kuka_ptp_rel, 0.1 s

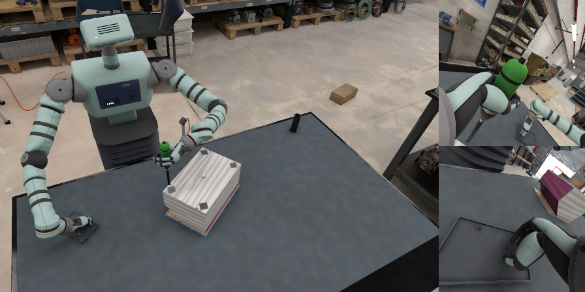R joints 49 41 -34 50 129 -113 -53, 490 -290 11, -21 -4 -98, -16 99 -1, 4, tips 15 28 91, 15 51 92, 6 37 62. L joints 61 47 -35 91 125 -50 56, 554 32 364, -33 -91 -25, -94 33 5, 0, tips 12 -34 103, 17 -39 104, 4 -37 101. Torso joints 248. Base. Camera 1314 -112 1151, -64 34 -69, 42 90 5

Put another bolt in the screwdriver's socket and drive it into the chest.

R: PTP_REL {A1 -0.77, A2 0.88, A3 0.96, A4 0.91, A5 -0.52, A6 2.49, A7 1.69}
R: GRIP(2.4)
R: SET_index({index_x 0.3, index_y -1.0, index_z 0.1})
